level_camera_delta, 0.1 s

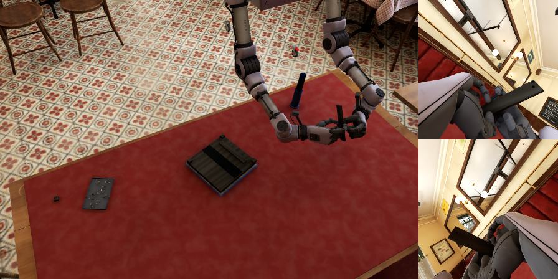R 526 957 873, 91 -8 41, 36 -33 -87, 21, tips 15 21 109, 23 71 110, 5 43 74, -11 40 66, -27 37 60. L 528 980 860, -93 11 -36, -31 33 89, 9, tips 15 -29 109, 22 -61 110, 5 -45 63, -12 -43 56, -28 -40 51. Base. Camera 1205, 0 77 64, 100 0 0

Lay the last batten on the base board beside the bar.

R501499500500500500494t500505500i499495500m500500500r500499499l500500499 L500500500500500500491t505478488i499520487m500501501r500500500l500501501
